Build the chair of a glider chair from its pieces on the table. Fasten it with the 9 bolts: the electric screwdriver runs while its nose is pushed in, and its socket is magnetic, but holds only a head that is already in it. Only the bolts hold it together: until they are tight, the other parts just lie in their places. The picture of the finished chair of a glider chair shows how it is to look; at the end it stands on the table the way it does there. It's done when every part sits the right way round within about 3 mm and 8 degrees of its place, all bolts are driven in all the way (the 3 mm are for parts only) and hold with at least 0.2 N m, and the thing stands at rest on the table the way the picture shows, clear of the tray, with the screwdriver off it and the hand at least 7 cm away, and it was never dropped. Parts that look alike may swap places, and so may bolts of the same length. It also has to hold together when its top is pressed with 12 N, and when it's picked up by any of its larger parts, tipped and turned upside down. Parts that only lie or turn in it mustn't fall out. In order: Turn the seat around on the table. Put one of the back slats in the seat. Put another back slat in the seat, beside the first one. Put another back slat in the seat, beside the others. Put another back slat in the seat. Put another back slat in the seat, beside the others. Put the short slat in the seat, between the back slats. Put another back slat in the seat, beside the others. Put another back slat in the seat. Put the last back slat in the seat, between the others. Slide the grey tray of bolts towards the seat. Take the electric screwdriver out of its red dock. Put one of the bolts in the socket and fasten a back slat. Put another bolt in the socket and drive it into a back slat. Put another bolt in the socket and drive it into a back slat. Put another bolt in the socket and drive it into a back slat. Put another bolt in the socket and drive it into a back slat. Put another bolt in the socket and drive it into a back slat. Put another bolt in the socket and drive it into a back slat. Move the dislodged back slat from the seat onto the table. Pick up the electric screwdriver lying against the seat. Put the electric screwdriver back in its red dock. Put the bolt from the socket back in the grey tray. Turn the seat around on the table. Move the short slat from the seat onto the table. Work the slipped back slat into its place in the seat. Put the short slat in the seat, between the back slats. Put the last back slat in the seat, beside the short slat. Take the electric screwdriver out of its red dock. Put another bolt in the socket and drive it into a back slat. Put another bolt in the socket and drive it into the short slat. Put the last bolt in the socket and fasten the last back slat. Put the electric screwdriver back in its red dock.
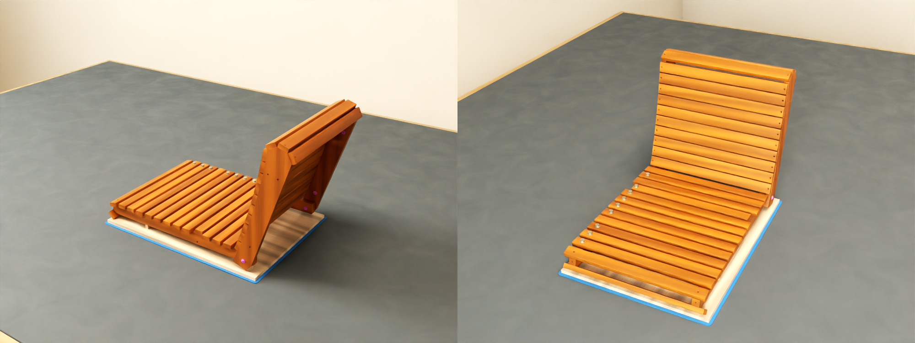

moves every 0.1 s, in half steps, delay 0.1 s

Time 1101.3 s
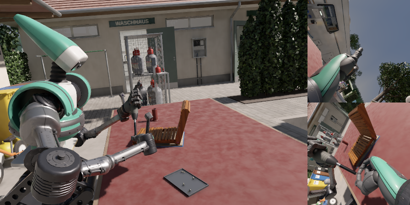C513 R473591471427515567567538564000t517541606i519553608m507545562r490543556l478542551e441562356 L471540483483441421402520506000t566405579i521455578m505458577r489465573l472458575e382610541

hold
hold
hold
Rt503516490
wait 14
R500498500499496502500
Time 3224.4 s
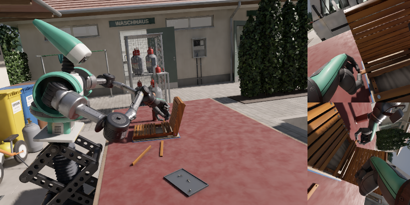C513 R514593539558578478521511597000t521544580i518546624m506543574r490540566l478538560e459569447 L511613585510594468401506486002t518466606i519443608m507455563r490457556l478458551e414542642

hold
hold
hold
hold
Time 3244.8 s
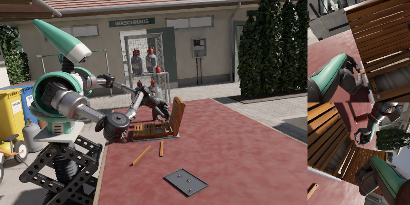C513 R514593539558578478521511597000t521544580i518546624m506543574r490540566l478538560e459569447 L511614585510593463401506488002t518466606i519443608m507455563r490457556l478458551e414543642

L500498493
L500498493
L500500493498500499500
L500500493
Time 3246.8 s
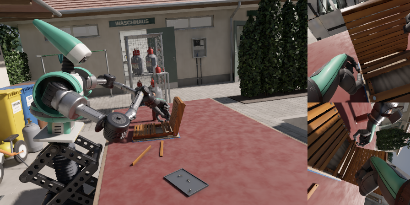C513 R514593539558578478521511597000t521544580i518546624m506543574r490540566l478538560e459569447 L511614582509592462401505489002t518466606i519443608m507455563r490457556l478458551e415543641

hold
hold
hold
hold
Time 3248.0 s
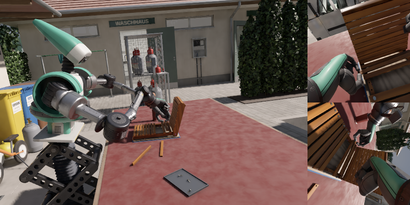C513 R514593539558578478521511597000t521544580i518546624m506543574r490540566l478538560e459569447 L511614582509592462401505489002t518466606i519443608m507455563r490457556l478458551e415543641

hold
hold
hold
hold
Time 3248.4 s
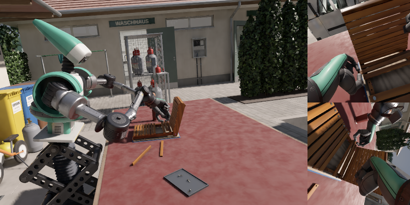C513 R514593539558578478521511597000t521544580i518546624m506543574r490540566l478538560e459569447 L511614582509592462401505489002t518466606i519443608m507455563r490457556l478458551e415543641

hold
hold
hold
hold
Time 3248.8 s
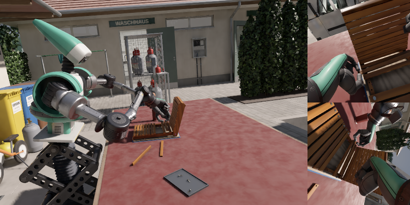C513 R514593539558578478521511597000t521544580i518546624m506543574r490540566l478538560e459569447 L511614582509592462401505489002t518466606i519443608m507455563r490457556l478458551e415543641

hold
hold
hold
hold
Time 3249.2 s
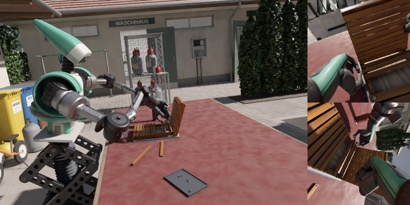C513 R514593539558578478521511597000t521544580i518546624m506543574r490540566l478538560e459569447 L511614582509592462401505489002t518466606i519443608m507455563r490457556l478458551e415543641

hold
hold
hold
hold
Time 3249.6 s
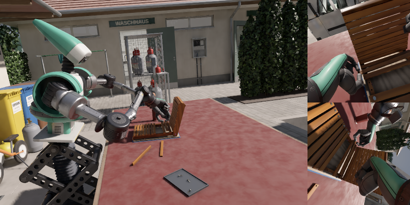C513 R514593539558578478521511597000t521544580i518546624m506543574r490540566l478538560e459569447 L511614582509592462401505489002t518466606i519443608m507455563r490457556l478458551e415543641

hold
hold
hold
hold
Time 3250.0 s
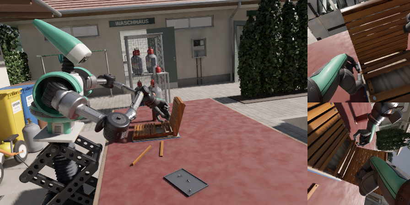C513 R514593539558578478521511597000t521544580i518546624m506543574r490540566l478538560e459569447 L511614582509592462401505489002t518466606i519443608m507455563r490457556l478458551e415543641

hold
hold
hold
hold
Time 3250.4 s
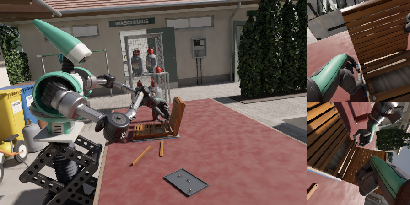C513 R514593539558578478521511597000t521544580i518546624m506543574r490540566l478538560e459569447 L511614582509592462401505489002t518466606i519443608m507455563r490457556l478458551e415543641

hold
hold
hold
hold
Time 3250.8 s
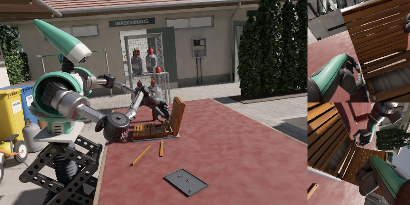C513 R514593539558578478521511597000t521544580i518546624m506543574r490540566l478538560e459569447 L511614582509592462401505489002t518466606i519443608m507455563r490457556l478458551e415543641

hold
hold
hold
hold
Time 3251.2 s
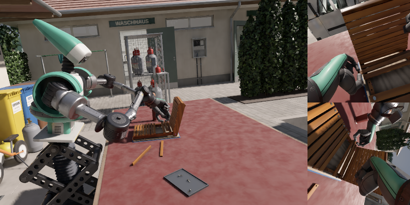C513 R514593539558578478521511597000t521544580i518546624m506543574r490540566l478538560e459569447 L511614582509592462401505489002t518466606i519443608m507455563r490457556l478458551e415543641

hold
hold
hold
hold
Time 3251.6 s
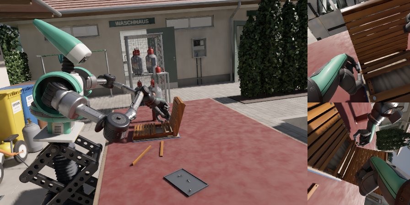C513 R514593539558578478521511597000t521544580i518546624m506543574r490540566l478538560e459569447 L511614582509592462401505489002t518466606i519443608m507455563r490457556l478458551e415543641

hold
hold
hold
hold
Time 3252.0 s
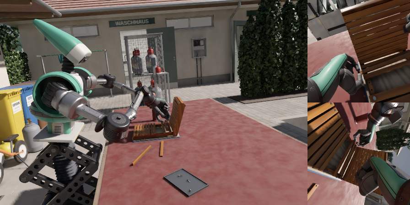C513 R514593539558578478521511597000t521544580i518546624m506543574r490540566l478538560e459569447 L511614582509592462401505489002t518466606i519443608m507455563r490457556l478458551e415543641

hold
hold
hold
hold
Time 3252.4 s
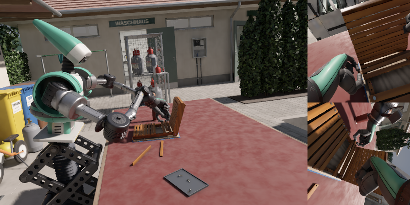C513 R514593539558578478521511597000t521544580i518546624m506543574r490540566l478538560e459569447 L511614582509592462401505489002t518466606i519443608m507455563r490457556l478458551e415543641

hold
hold
hold
L499500497
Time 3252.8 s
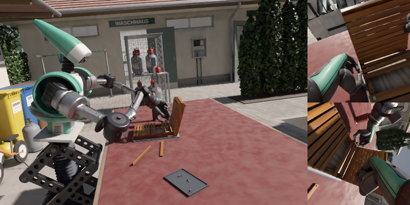C513 R514593539558578478521511597000t521544580i518546624m506543574r490540566l478538560e459569447 L511614582509592462401505489002t518466606i519443608m507455563r490457556l478458551e415543641

L499500494
L500500493
L501500496503502499500
L499498497
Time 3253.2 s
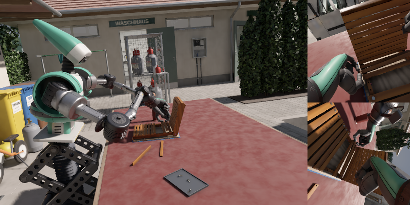C513 R514593539558578478521511597000t521544580i518546624m506543574r490540566l478538560e459569447 L511614581509592462401505489002t518466606i519443608m507455563r490457556l478458551e415543641

L499498497
hold
hold
hold
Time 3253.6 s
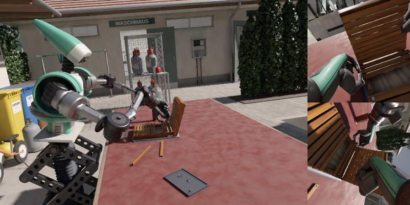C513 R514593539558578478521511597000t521544580i518546624m506543574r490540566l478538560e459569447 L511614581509592463401505490002t518466606i519443608m507455563r490457556l478458551e415543641

hold
hold
hold
hold
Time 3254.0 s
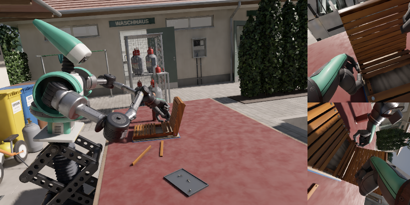C513 R514593539558578478521511597000t521544580i518546624m506543574r490540566l478538560e459569447 L511614581509592463401505490002t518466606i519443608m507455563r490457556l478458551e415543641

hold
hold
hold
hold
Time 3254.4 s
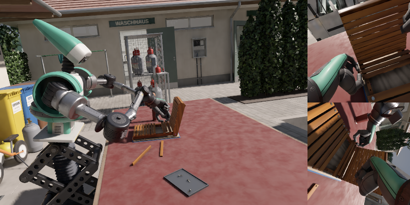C513 R514593539558578478521511597000t521544580i518546624m506543574r490540566l478538560e459569447 L511614581509592463401505490002t518466606i519443608m507455563r490457556l478458551e415543641

hold
hold
hold
hold
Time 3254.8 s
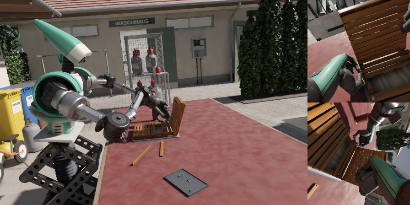C513 R514593539558578478521511597000t521544580i518546624m506543574r490540566l478538560e459569447 L511614581509592463401505490002t518466606i519443608m507455563r490457556l478458551e415543641

hold
hold
hold
hold
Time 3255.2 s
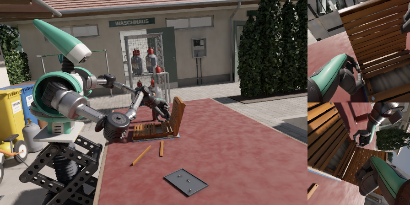C513 R514593539558578478521511597000t521544580i518546624m506543574r490540566l478538560e459569447 L511614581509592463401505490002t518466606i519443608m507455563r490457556l478458551e415543641

hold
hold
hold
hold
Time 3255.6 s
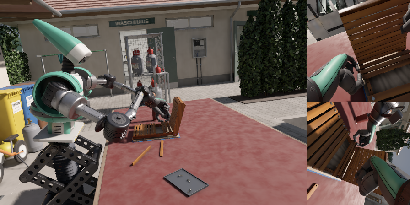C513 R514593539558578478521511597000t521544580i518546624m506543574r490540566l478538560e459569447 L511614581509592463401505490002t518466606i519443608m507455563r490457556l478458551e415543641

hold
hold
hold
hold
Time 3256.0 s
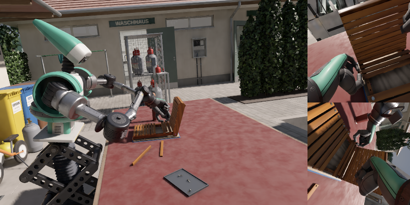C513 R514593539558578478521511597000t521544580i518546624m506543574r490540566l478538560e459569447 L511614581509592463401505490002t518466606i519443608m507455563r490457556l478458551e415543641

hold
hold
hold
hold
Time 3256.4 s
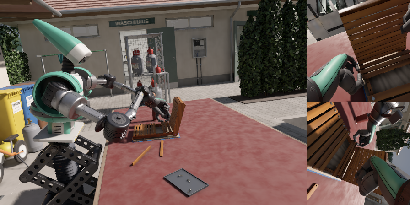C513 R514593539558578478521511597000t521544580i518546624m506543574r490540566l478538560e459569447 L511614581509592463401505490002t518466606i519443608m507455563r490457556l478458551e415543641

hold
hold
hold
hold
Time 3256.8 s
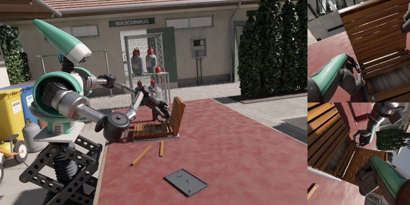C513 R514593539558578478521511597000t521544580i518546624m506543574r490540566l478538560e459569447 L511614581509592463401505490002t518466606i519443608m507455563r490457556l478458551e415543641

Lt501496498
hold
hold
hold
